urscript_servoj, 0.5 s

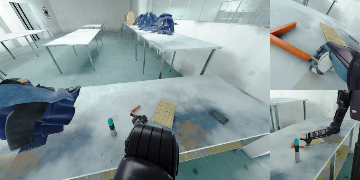R joints -9 19 41 63 -21 -55 100, 186 -579 0, 17 -15 -97, -54 -84 3, 6, tips 14 26 90, 15 53 92, 5 36 62, -9 34 55, -18 33 50. Torso joints 816. Base. Head -70 39. Camera 78 -84 789, 26 -73 -63, -94 -33 0
servoj([-0.1572, 0.3330, 0.7100, 1.1039, -0.3722, -0.9593, 1.7395])
rq_move(237)
set_thumb([0.014, 0.026, 0.090])
set_index([0.015, 0.053, 0.092])
set_middle([0.005, 0.036, 0.062])
set_ring([-0.009, 0.034, 0.055])
set_little([-0.018, 0.033, 0.050])
set_torso([0.816])
set_base([0.000, 0.000, 0.0000])
set_head([-1.2297, 0.6817])

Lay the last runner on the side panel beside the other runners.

servoj([-0.1580, 0.3328, 0.7102, 1.1064, -0.3716, -0.9609, 1.7383])
rq_move(255)
set_thumb([0.014, 0.031, 0.090])
set_index([0.015, 0.046, 0.092])
set_middle([0.005, 0.037, 0.062])
set_base([0.000, 0.000, 0.0002])
set_head([-1.2284, 0.6820])
